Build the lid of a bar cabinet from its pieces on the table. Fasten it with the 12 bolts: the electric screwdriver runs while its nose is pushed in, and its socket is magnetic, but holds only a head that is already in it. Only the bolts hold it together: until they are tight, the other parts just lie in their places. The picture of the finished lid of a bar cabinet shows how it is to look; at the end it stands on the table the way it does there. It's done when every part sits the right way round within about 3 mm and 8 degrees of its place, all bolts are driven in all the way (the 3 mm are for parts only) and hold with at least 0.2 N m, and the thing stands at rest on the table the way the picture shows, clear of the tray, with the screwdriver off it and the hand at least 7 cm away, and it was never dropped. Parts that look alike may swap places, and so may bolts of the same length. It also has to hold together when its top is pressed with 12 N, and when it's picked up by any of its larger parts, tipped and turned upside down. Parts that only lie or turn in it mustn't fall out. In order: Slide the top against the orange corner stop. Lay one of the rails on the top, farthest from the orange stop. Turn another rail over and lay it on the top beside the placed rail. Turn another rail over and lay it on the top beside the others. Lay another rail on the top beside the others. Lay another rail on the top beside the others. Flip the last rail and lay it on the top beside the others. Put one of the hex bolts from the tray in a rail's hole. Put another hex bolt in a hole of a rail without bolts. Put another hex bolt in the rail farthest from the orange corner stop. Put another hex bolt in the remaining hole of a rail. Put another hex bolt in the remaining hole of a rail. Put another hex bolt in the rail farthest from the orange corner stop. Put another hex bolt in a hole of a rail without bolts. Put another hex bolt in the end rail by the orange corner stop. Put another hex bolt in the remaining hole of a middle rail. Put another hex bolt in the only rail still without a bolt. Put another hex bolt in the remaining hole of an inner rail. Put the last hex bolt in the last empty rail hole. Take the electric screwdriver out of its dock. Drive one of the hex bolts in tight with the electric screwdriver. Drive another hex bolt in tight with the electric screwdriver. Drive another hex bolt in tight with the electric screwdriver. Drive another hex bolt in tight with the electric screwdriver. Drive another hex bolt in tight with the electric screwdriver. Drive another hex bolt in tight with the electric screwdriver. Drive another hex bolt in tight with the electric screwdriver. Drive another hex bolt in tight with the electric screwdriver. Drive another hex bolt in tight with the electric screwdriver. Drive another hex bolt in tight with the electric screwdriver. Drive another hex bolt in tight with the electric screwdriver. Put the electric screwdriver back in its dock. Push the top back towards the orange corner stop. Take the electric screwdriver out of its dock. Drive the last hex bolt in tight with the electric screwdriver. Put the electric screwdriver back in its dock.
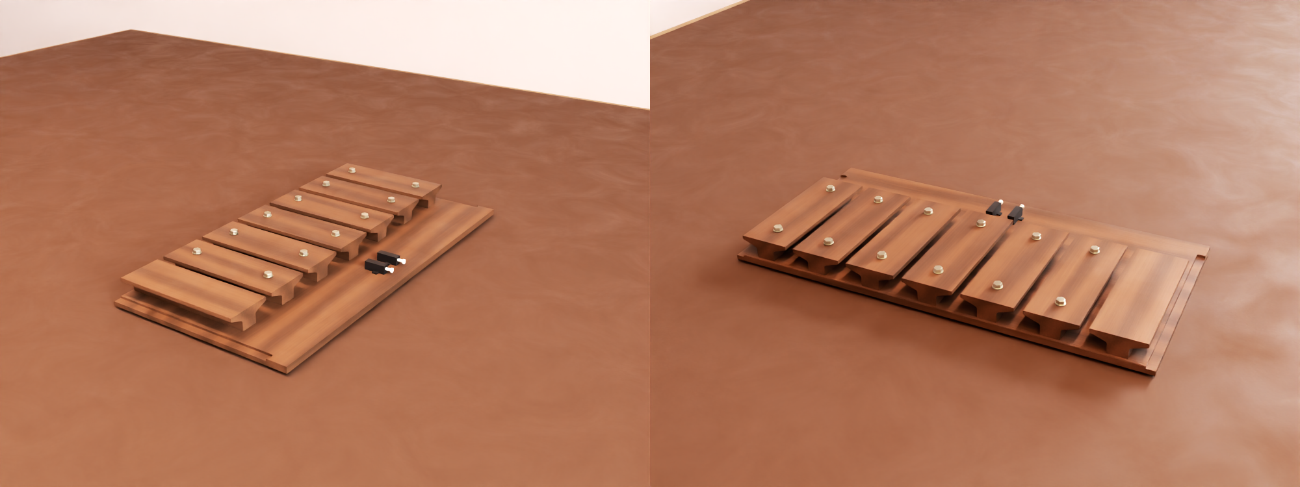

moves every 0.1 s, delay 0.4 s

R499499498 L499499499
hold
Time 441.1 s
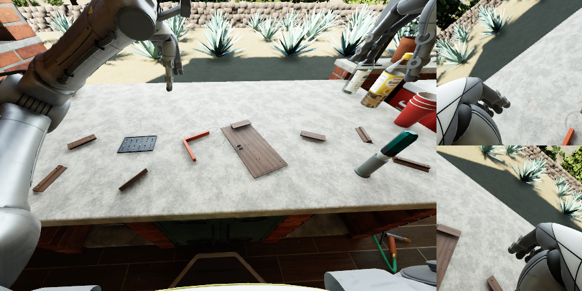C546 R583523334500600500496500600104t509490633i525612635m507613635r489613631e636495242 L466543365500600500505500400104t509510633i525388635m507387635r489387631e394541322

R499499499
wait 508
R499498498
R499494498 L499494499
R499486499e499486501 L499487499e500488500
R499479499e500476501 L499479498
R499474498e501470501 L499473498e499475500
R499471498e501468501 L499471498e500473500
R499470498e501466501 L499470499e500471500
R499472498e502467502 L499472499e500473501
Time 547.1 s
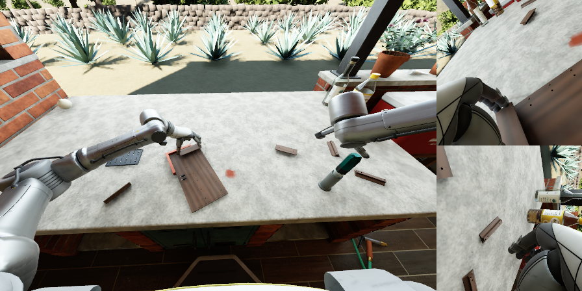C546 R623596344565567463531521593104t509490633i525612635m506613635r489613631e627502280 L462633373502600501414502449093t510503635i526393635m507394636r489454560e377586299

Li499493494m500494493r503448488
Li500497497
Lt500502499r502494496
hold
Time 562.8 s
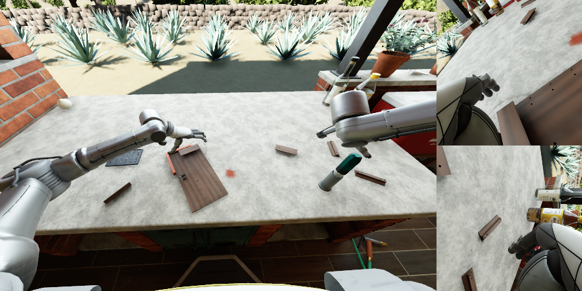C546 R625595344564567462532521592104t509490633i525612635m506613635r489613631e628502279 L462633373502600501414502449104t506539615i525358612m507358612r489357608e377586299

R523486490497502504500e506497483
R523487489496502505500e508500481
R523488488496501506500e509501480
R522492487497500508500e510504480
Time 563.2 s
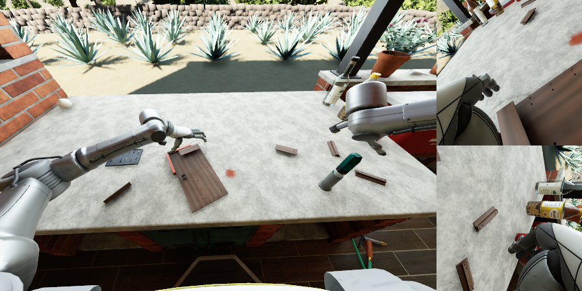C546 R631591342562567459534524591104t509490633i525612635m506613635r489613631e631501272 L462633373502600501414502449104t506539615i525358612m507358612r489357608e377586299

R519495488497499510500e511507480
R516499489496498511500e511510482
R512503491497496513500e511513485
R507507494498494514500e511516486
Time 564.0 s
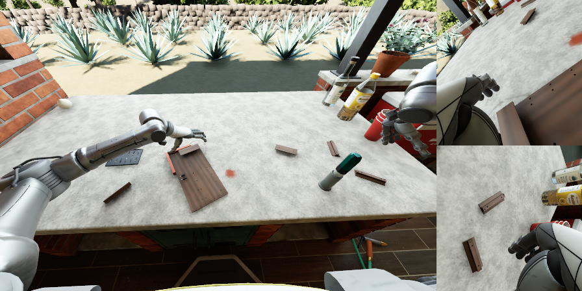C546 R649585333543576452523542588104t509490633i525612635m506613635r489613631e642508253 L461633373502600501414502449104t506539615i525358612m507358612r489357608e376586299

R478516515503484516500e510533508
R472513520503483516500e508532514
R466511524504482515500e506530520
R463509526505481514500e503527523
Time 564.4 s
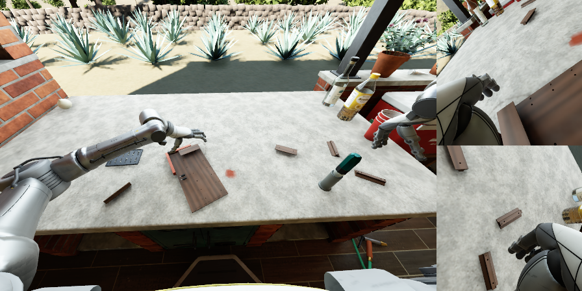C546 R647591335530585456499546589104t509490633i525612635m506613635r489613631e647517250 L461633373502600501414502449104t506539615i525358612m507358612r489357608e377586299

R461505527506480513500e500523526
R458502528507480512500e497519528
R457498528507481511500e495514530
R457495526507482509500e494511530
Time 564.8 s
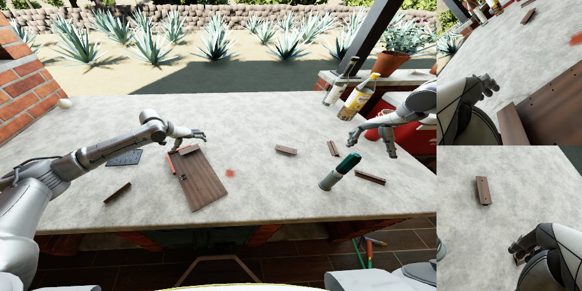C546 R635599344519592466465539585104t509490633i525612635m506613635r489613631e650530254 L461633373502600501414502449104t506539615i525358612m507358612r489357608e376586299

R459493524507483508500e492507529
R460492521507484507500e491505528
R462490520507486506500e491503526
R466489517507487505500e490499524
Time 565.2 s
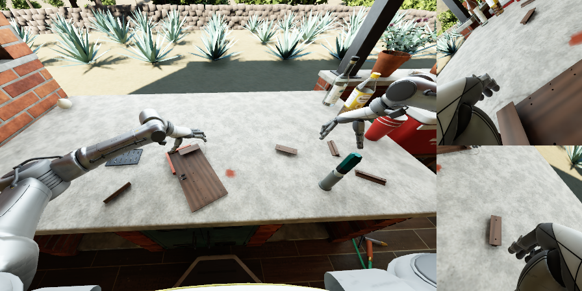C546 R617600357510597479435522573104t509490633i525612635m506613635r489613631e649537266 L461633373502600501414502449104t506539615i525358612m507358612r489357608e376586299

R470491513506488504500e490499522 Le500500502
R474490511505490503500
R478490509504492502500e492498516
R483493506503494501500
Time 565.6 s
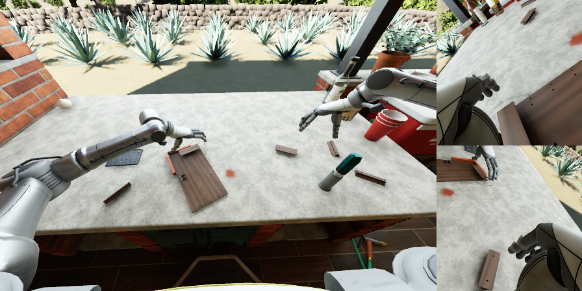C546 R602598366504599489419510558104t509490633i525612635m506613635r489613631e646539277 L461633373502600501414502449104t506539615i525358612m507357612r489357608e377586299

R488494504502496501500e495498510
R493496502502498501500
R497498500
hold
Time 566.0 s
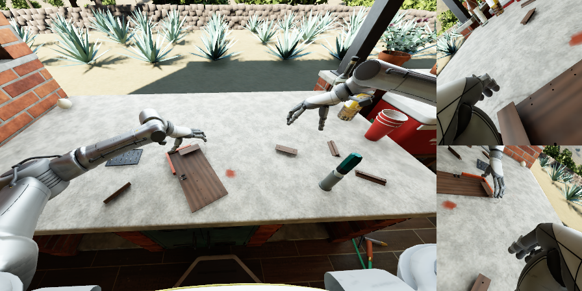C546 R589594373500600497410501543104t509490633i525612635m506613635r489613631e642538285 L461632373502600501414502449104t506539615i525358612m507357612r489357608e376586299

hold
hold
hold
hold
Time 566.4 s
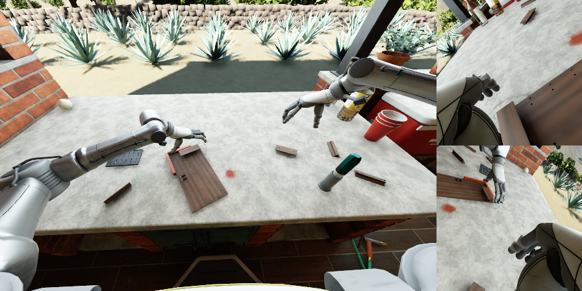C546 R585593375499600500408499538104t509490633i525612635m506613635r489613631e641537287 L461633373502600501414502449104t506539615i525358612m507357612r489357608e376586299

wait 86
Lr500501501
R499502499 L499496499t500499501i500504504m500504504r500504504
R499506499 L499492499t501495503i500507507m500507507r500508507
R498513498 L498484498t501493506i500510509m500510509r500510509
R499521498 L495475496t501490509i500510509m500510509r500511509
R499530499 L487467493500499500500t501489508i500511509m500511509r500510508
R500538499 L476462491500497500500t501489505i500511508m500511508r500510508
R499543499500500500500e497517508 L469461488499497500500t501491503i500511507m500511507r500511507
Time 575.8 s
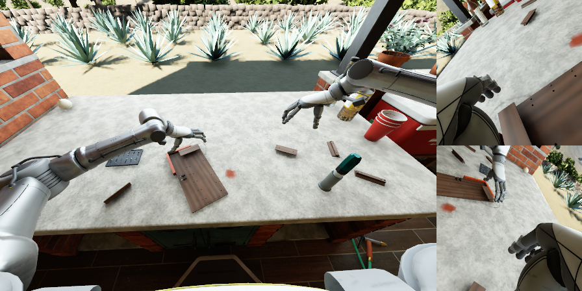C546 R585594375499600501408499539104t509490633i525612635m506613635r489613631e641538287 L461632373502600501414502449104t506538616i525360614m507360615r489359611e376585299

R498544499 L466463486499497500500i500511506m500511506r500511507
R498540499 L465465485499497500500t501497500i500506503m500505503r500505503
R499533499 L466467485499497500500t500496502i500505503m500505503r500505503
R500522499 L466465485499497500500t501493504
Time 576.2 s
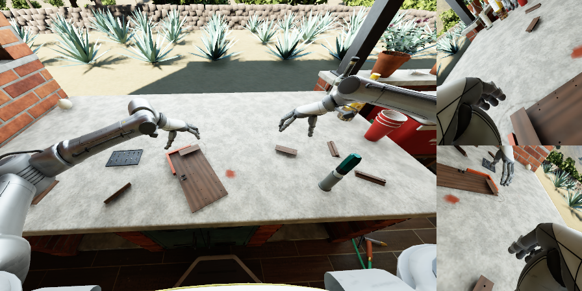C546 R585607375499600500408499538104t509490633i525612635m506613635r489613631e641544288 L456619371502600502415502447104t507524626i525375628m506375628r489374624e370577297

R500514499 L466465484499496500500t500495501m500502500
R500506499 L464465484499496500500t500484503i500510503m500506501
R500502498 L462466484499497500500t500475503i500516504m500509501
L462468483499497501500t499477503
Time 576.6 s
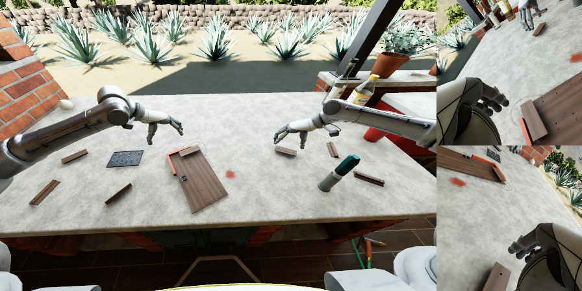C546 R584627375498600500408499538104t509490633i525612635m506613635r489613631e640553290 L441605365502600501418502443104t508517629i525385633m506385634r489384630e360567287

L462469482499496501500t498488501m500503500
L462470482499496500500t497519498i500487496m500492499
L462471482499496500500i500485496
L465474484499497500500
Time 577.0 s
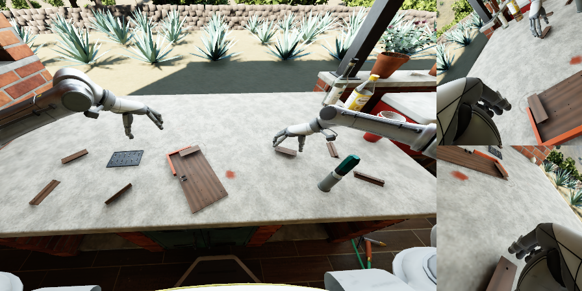C546 R585631375499600500408499538104t509490633i525612635m506613635r489613631e640555291 L426590358502600501421502439089t510499634i525396637m506392636r489387632e352554275

L470478487499497500500e498484479
Re499499503 L477484490t500502500
L485489494
L492494497500499501500
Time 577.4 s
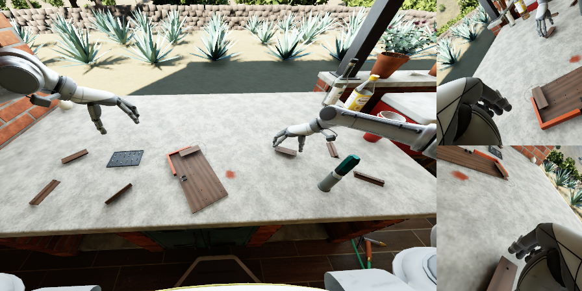C546 R585631375499600500408499538104t509490633i525612635m506613635r489613631e640555291 L410577351501600501424501435099t510505634i525391636m506389635r489387632e347541260

hold
hold
hold
hold
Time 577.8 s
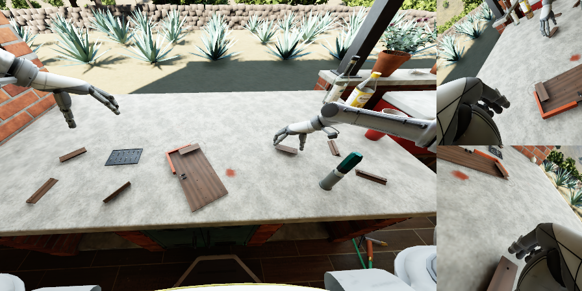C546 R585628375499600500408499538104t509490633i525612635m506613635r489613631e640551291 L400567347501600500426501433104t509511633i525388635m506387635r489387632e346533252

hold
Rr500497500 L500499498
Rr499473500
Ri501500500r499442481
Rr500440454
Rr501466447
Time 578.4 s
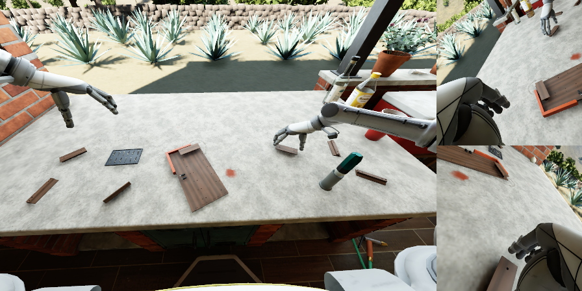C546 R585628375499600500408499538104t509490633i525612635m506613635r489613631e640551291 L399567347500600500427500432104t509510633i525388635m506387635r489387632e346532252

Rr502489467
Rr501498489
Rr501500494
Rr500501495
